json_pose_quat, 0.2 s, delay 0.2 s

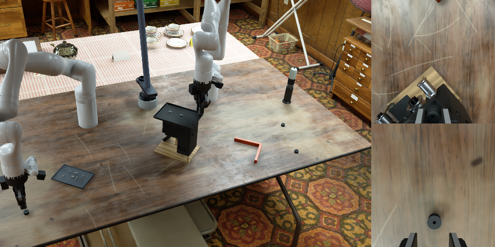R 544 -683 71, 0 0 -100, 100 -4 0, 34. L 427 83 228, 0 0 -100, 100 0 0, 17. Camera 1738 -632 1211, -73 36 -58, 41 91 5
{"right": {"position": [0.544, -0.683, 0.071], "rotation": [0.000, 0.720, 0.694, 0.001], "gripper": 0.034}, "left": {"position": [0.427, 0.083, 0.228], "rotation": [0.001, -0.706, -0.708, 0.000], "gripper": 0.017}}

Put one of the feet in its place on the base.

{"left": {"position": [0.427, 0.082, 0.222], "rotation": [0.000, -0.706, -0.708, 0.000], "gripper": 0.000}}
